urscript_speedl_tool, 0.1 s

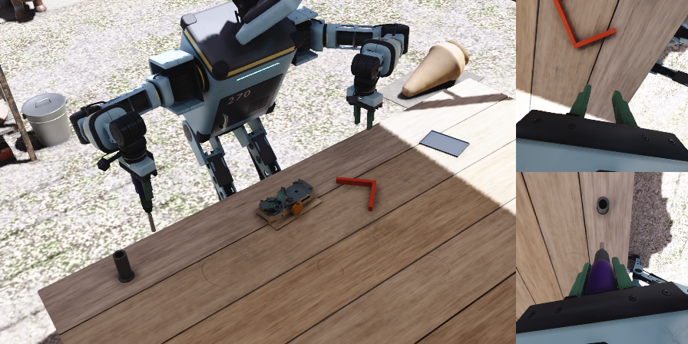R -395 1018 1237, 0 100 -1, -70 0 72, 36. L 256 1105 1627, 0 100 0, -69 0 72, 39. Base. Camera 1288, -5 62 78, 100 8 0

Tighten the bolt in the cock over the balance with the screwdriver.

speedl(in_tool([-0.211, -0.051, 0.034, 0.00, 0.00, 0.00]), a=5) # right
rq_move(194) # right
speedl(in_tool([0.000, 0.000, 0.000, 0.00, 0.00, 0.00]), a=5) # left
rq_move(164) # left
set_base([0.000, 0.000, 0.00])
